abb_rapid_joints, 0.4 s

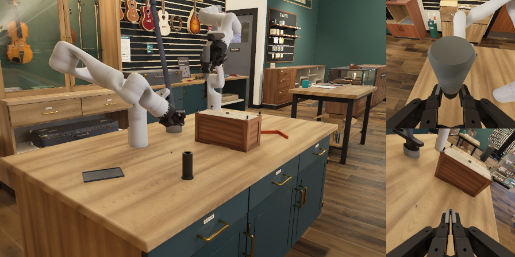R joints -79 69 -73 100 10 72 129, 386 -377 180, -8 84 -53, 87 32 38, 3. L joints 72 23 41 85 -64 53 -106, 411 -221 404, 10 -76 -64, -99 -14 1, 30. Camera 1226 -1304 464, -62 75 -24, 77 64 1
T_ROB_R: MoveAbsJ [-79.3,69.0,-73.1,100.4,9.8,72.3,128.8], vmax, fine, tool0;
T_ROB_R: g_MoveTo 2.8;
T_ROB_L: MoveAbsJ [72.0,22.7,40.7,85.5,-64.3,53.0,-106.4], vmax, fine, tool0;
T_ROB_L: g_MoveTo 30.0;

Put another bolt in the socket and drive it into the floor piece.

T_ROB_R: MoveAbsJ [-76.1,73.1,-70.9,99.9,-0.2,71.6,120.3], vmax, fine, tool0;
T_ROB_R: g_MoveTo 4.0;
T_ROB_L: MoveAbsJ [72.0,22.6,40.7,85.5,-64.4,53.1,-106.4], vmax, fine, tool0;
T_ROB_L: g_MoveTo 0.0;
